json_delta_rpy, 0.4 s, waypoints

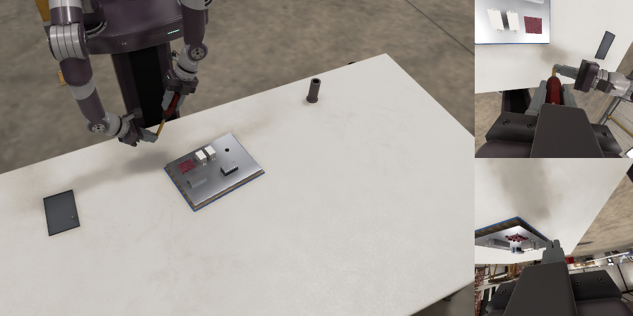R 339 -102 91, -1 70 -72, -100 0 1, 1. L 341 -21 218, 2 -46 -89, 0 -89 46, 30. Base. Camera 1300 -242 1193, -55 27 -79, 42 91 2

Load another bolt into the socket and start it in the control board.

{"right": {"position": {"x": -0.2, "y": -2.8, "z": -2.5}, "rotation": {"roll": 0.4, "pitch": 0.0, "yaw": 0.0}, "grip": 0.00}, "left": {"position": {"x": 0.2, "y": -1.7, "z": -0.9}, "rotation": {"roll": -0.4, "pitch": -0.1, "yaw": -0.1}, "grip": 0.00}, "base": {"forward": -0.1, "left": 0.0, "turn_left": 0.0}}
